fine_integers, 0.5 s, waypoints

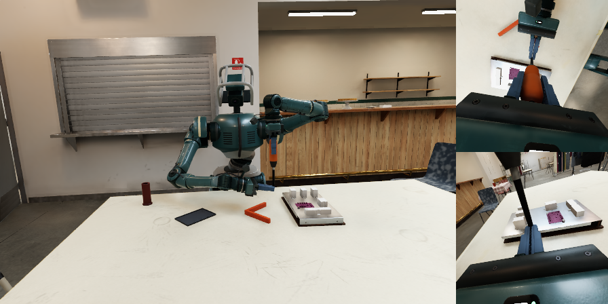R 451 103 92, 0 98 -19, 100 0 -1, 2. L 452 110 263, -1 0 -100, -100 5 1, 33. Base. Camera 1565 -147 467, -98 6 -18, 6 100 -4
45114,10269,9249,-13483,-13429,-11050,162,45250,10988,26271,21575,-22769,-119,3279,0,0,0

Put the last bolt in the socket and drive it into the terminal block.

45091,10324,9702,-13351,-13363,-11152,0,45221,10998,25892,21573,-22745,-89,39,0,-22,0
